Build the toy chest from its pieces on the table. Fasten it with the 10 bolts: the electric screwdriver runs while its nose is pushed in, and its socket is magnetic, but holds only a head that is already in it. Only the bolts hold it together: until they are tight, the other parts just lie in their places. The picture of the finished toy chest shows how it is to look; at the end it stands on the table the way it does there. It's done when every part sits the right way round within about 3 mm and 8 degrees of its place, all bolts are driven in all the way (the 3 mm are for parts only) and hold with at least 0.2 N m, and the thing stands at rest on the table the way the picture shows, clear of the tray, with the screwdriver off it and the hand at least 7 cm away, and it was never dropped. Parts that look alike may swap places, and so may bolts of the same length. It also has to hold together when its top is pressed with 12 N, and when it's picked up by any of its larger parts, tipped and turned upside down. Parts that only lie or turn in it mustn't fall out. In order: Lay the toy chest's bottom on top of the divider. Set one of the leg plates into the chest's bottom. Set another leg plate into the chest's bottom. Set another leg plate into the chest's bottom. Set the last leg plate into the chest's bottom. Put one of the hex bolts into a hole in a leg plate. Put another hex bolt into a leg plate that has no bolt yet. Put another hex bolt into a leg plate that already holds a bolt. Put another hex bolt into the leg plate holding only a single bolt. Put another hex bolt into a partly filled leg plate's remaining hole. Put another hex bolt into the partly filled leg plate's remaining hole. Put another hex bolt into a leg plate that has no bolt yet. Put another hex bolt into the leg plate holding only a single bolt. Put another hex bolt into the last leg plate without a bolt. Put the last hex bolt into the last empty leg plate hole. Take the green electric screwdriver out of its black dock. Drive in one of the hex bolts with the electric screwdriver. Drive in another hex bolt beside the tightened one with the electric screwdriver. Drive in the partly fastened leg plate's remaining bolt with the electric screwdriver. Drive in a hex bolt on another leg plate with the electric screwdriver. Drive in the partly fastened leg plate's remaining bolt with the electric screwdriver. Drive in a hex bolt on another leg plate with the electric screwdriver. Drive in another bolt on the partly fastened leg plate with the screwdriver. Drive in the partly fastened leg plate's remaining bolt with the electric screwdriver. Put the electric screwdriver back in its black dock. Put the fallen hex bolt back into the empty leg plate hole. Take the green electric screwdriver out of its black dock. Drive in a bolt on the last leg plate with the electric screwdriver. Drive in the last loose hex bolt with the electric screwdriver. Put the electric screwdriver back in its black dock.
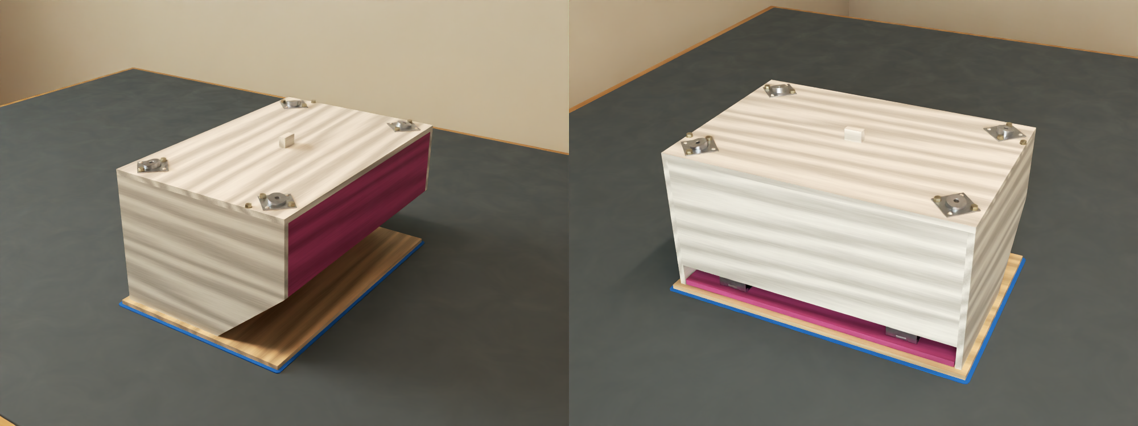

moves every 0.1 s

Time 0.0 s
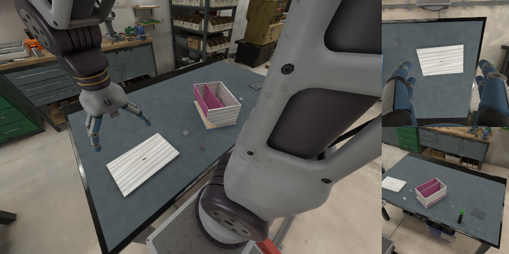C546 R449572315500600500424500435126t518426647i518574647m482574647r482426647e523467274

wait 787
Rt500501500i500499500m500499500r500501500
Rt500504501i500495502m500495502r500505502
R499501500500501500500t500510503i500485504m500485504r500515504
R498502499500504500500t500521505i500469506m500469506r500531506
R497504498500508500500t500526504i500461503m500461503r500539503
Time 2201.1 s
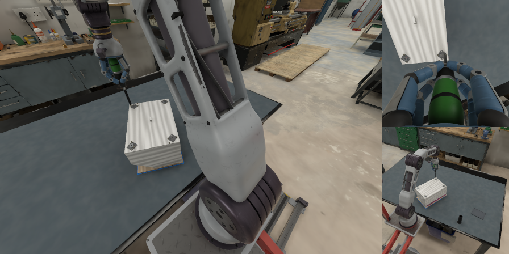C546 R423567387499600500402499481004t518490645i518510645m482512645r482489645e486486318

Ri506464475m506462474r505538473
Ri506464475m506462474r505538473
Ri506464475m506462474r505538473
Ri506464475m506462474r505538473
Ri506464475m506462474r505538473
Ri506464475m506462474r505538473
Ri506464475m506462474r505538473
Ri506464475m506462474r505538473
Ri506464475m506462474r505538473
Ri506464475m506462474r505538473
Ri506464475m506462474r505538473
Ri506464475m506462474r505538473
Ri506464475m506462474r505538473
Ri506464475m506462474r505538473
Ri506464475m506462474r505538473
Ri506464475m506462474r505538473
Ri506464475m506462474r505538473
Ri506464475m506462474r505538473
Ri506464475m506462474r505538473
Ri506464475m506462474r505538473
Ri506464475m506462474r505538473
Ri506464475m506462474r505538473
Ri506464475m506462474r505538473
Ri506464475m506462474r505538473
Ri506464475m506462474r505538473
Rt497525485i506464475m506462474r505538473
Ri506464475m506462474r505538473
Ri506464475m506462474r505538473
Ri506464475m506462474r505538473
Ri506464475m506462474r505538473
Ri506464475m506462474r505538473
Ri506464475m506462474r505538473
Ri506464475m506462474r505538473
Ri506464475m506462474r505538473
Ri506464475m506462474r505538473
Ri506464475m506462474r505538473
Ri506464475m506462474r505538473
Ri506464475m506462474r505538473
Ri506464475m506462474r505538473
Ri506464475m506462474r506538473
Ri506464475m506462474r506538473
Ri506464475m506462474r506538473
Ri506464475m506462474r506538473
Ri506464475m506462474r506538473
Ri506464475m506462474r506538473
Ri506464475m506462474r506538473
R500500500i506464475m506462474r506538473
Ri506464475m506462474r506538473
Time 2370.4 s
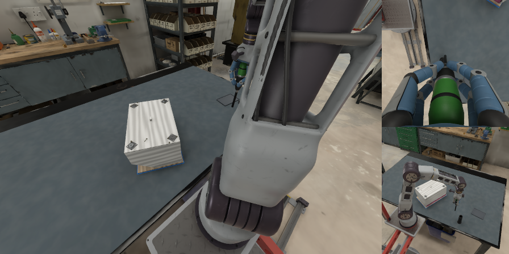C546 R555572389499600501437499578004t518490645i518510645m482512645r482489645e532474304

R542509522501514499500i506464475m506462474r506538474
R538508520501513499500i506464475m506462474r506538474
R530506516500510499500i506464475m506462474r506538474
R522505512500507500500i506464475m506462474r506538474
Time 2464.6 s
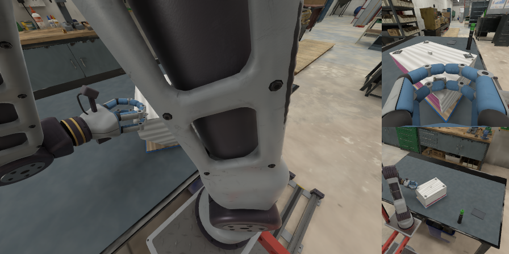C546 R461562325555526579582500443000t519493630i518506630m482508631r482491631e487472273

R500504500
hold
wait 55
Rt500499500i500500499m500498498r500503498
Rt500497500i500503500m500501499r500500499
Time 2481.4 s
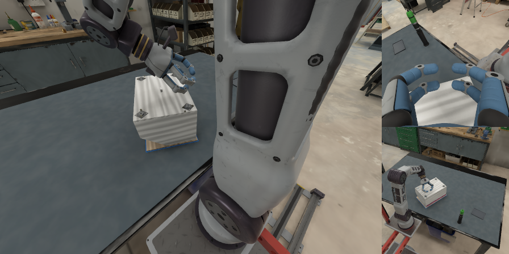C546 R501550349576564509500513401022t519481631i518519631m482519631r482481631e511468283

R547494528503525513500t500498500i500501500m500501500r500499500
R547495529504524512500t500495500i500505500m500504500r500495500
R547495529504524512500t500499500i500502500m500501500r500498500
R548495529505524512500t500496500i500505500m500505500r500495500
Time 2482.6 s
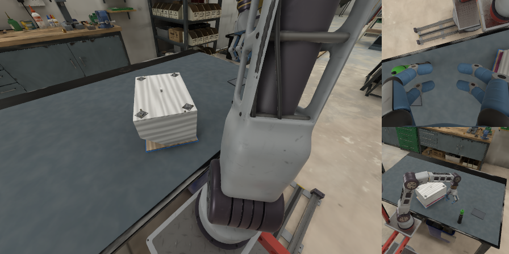C546 R557544383522595477411509455042t519471631i518529631m482529631r482471631e528472304

R546496525512524508500t500499500i500501500m500501500r500499500
R545496525513524508500t500496502i500504502m500504502r500496502
R543496524513523507500t500499500i500501500m500501500r500499500
R540498522512522506500t500496503i500504503m500504503r500496503
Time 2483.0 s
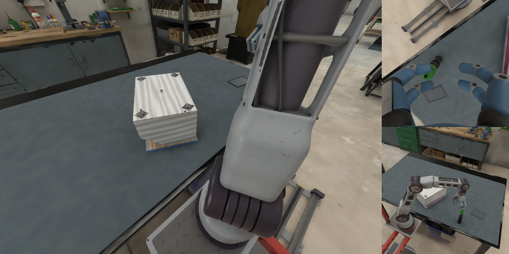C546 R574543393505599490401504487048t519468632i518532632m482532632r482468632e537475311

R535499518511519504500t500494507i500507507m500507507r500493507
R526499514509514503500t500492512i500510512m500510512r500490512
R517498509506509502500t500493510i500508510m500508510r500492510
R509500506503505501500i500504506m500504506r500496506
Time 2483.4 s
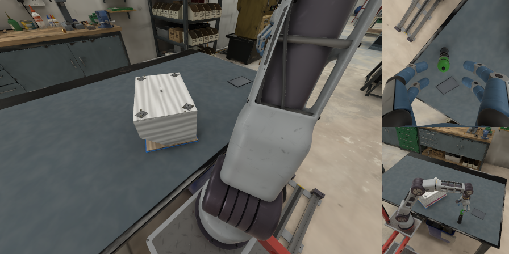C546 R584543399499600500400499506068t519459644i518543644m482543644r482457644e544477313

R504500503
R501500501
hold
Rt500499500
R500500500
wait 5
Rt500499501i500501501m500501501r500499501
Rt500493502i500507502m500507502r500493502
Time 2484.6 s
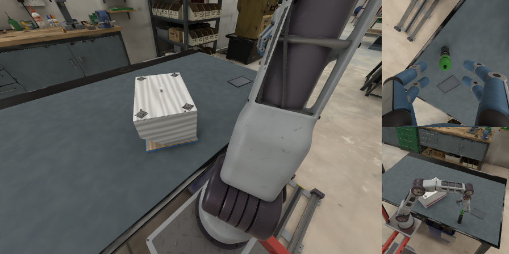C546 R584543399500600500400500507070t519457645i518543645m482543645r482457645e544478314

Rt500484503i500517503m500518503r500483503
Rt500476502i500525501m500525501r500475501
Rt500478500i500523499m500523499r500477499
Rt500488499
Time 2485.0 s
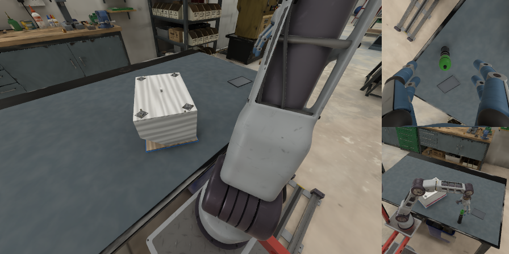C546 R584543399500600500400500507119t519432648i518568648m482568648r482432648e544478314

Rt500492498
hold
Rt500498499
hold
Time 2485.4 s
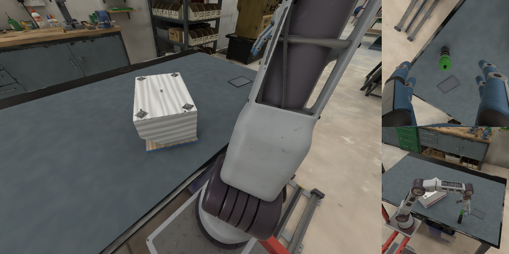C546 R584543399500600500400500507126t519426646i518573647m482573647r482427647e544478314

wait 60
Rt500501500i500499500m500499500r500501500
R500501500
R500502500t500502500m500499500
R500504500t500504500i500497500m500496500r500503500
R500505500t500507502i500490503m500490503r500510503
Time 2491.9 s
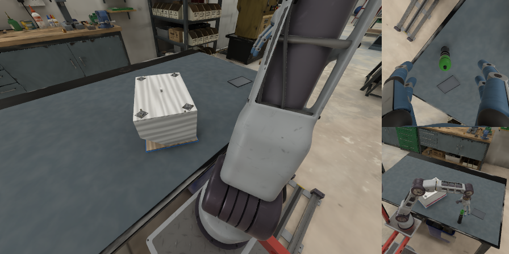C546 R584543399500600500400500507126t519429646i518572647m482571647r482428647e544478314

R501507500t500517504i500474505m500474505r500526505
R501509500t500526504i500461504m500462504r500539504
R501510500t500527502i500459500m500459500r500541500
R500510500t500525498i500463494m500463494r500537494
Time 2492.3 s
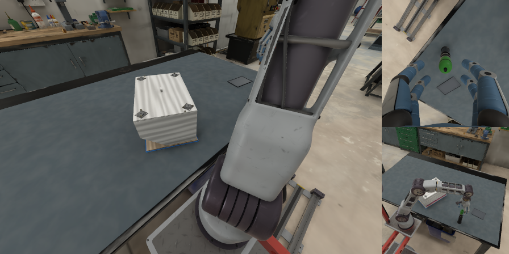C546 R584547399500600500400500507064t519455651i518535651m482535651r482465651e544478314

R500510501t500488496i500510495m500510495r500490495
R500511501t500498496i500516497m500516497r500484497
R500513500t500495497i500522499m500522499r500478499
R499515500t500505499i500508499m500508499r500492499
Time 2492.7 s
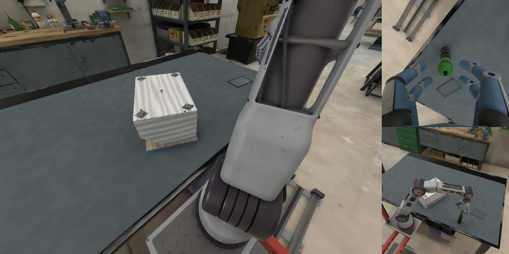C546 R584551399499600500400499507066t519457647i518539647m482539647r482461647e545478315

R499519499t500498500i500506500m500506500r500494500
R499523498t500501500i500499500m500499500r500501500
R501526498t500503500i500496500m500496500r500504500
R501528500t500511499i500485498m500485498r500515498
